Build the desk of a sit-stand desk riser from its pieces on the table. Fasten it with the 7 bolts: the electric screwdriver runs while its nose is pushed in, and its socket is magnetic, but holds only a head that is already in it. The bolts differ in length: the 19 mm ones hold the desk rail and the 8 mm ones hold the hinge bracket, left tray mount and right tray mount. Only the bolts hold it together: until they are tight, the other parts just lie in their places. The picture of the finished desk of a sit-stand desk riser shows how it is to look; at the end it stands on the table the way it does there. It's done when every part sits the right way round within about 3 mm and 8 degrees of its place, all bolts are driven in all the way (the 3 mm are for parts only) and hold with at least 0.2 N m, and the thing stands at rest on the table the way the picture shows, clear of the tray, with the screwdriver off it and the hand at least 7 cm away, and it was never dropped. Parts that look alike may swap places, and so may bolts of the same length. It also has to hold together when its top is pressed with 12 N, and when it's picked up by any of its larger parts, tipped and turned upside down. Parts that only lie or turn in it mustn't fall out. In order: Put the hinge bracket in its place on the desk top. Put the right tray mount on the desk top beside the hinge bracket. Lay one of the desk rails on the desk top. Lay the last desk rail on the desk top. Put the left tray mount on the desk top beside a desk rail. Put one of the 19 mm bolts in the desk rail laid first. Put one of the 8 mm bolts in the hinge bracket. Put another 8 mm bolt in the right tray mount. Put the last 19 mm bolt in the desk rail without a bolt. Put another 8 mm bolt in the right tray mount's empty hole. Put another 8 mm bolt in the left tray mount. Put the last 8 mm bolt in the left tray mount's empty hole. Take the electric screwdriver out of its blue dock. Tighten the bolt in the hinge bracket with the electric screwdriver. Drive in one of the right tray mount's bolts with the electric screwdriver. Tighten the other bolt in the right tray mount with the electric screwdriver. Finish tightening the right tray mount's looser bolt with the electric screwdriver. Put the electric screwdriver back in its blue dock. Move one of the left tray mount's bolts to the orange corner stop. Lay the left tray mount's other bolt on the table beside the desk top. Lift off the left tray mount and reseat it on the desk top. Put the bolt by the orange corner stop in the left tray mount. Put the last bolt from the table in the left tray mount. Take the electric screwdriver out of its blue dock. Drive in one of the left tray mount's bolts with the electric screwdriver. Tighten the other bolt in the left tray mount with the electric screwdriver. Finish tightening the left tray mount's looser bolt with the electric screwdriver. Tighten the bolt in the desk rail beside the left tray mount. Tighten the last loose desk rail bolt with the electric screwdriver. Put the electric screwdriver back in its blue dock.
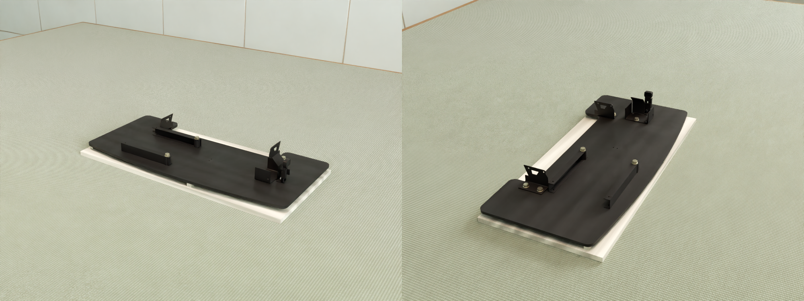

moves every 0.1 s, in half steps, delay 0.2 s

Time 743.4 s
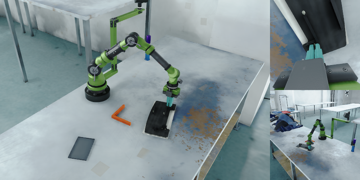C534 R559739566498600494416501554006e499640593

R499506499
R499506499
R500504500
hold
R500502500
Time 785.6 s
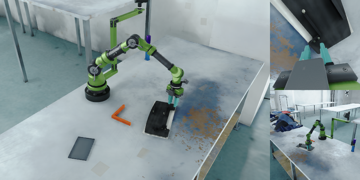C534 R563736564498600498429500570032e500643591

R499452507500496500500
R497434524503488500500
R493426543506480500500
R488430563510470498500
R485444578513460498500
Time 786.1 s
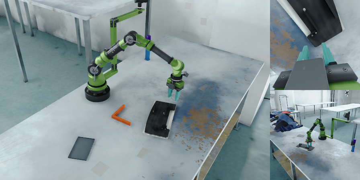C534 R563723568499600499424499565049e497638593

R482460590517448496500
R480476596520436494500
R480486598521428489500
R483490601522422485500
R483492601523420481500
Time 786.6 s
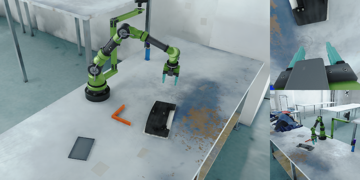C534 R558711592500599514402497522066e487629596

R481490600523420478500
R479488600524420474500
R479486600524420471500
R480488601523422467500
R483488601522424461500
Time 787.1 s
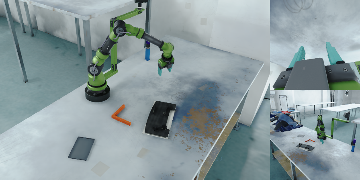C534 R553709620502593536416521450066e481625596

R483488601522426458500
R480490601522428455500
R479492600522430450500
R481490597522432447500
R483490598520434445500
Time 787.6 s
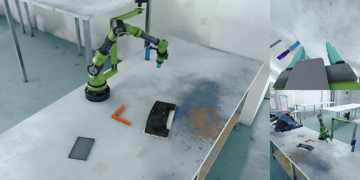C534 R548706648504582557483556419066e479624595

R482490603520436443500
R482488603522440438500
R483488601521444435500
R484490600519448436500
R483488601517452437500
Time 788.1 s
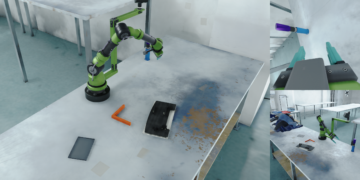C534 R543703676506567574561556445066e484628591

R480488601516460441500
R480488601515468448500
R480488601511474459500
R479490600509482467500
R480494593506488476500
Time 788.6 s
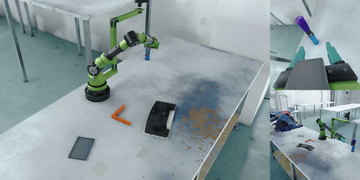C534 R538699704506551586597517483066e497639592

R482496584504492484500
R488498563
R494498538500500497500
R499498518
hold
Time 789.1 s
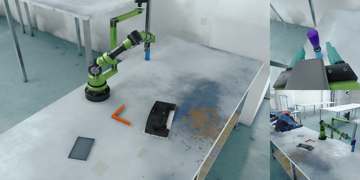C534 R533698726506547588600501492066e502644607

R500500500
hold
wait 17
R500504506
R502508513
R504514528
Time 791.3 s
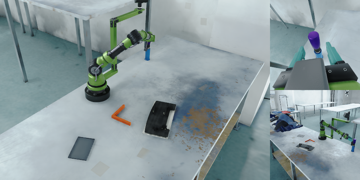C534 R533697728507547588600501492066e502644609

R502522545
R504528552
R505528554
R503524544
R501518534
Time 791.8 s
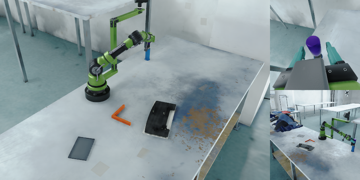C534 R534703738507547588600501492066e504648618

R502512521
R500504511501500499460
R500502503500500500460
R499500501500500500460
hold
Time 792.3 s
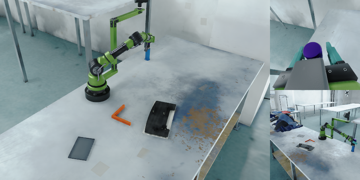C534 R535707745507547588600500492066e505653626

hold
R500500500500500500460
R500500500500500500460
R500500500500500500490
R500500500500500500490
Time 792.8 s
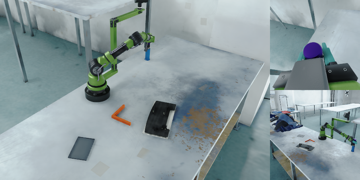C534 R534707745507547588600500492042e505653626

R500500500500500500490
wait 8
Re511512491
hold
hold
hold
hold
hold
hold
hold
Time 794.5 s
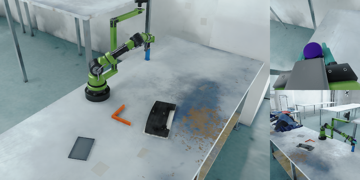C534 R534707745507547588600500492042e506655625

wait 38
R500494500
R500486500
R500468500
R501450499
R500434500
R500426500
R500430500
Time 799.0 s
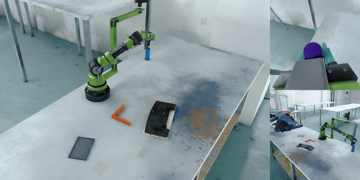C534 R534700745507547588600500492042e504651625

R501438501
R500454500
R501468499
R501482499
R500490500
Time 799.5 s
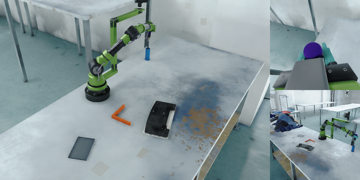C534 R534683745507547588600500492042e498643625

hold
hold
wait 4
R503498497
R508498491
R522498479
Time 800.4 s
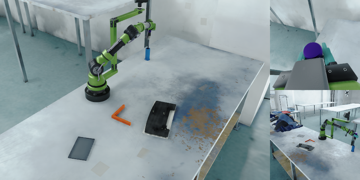C534 R535681745507547588600500492042e497643625

R538500464
R552500453
R560498447
R563496444
R563500441
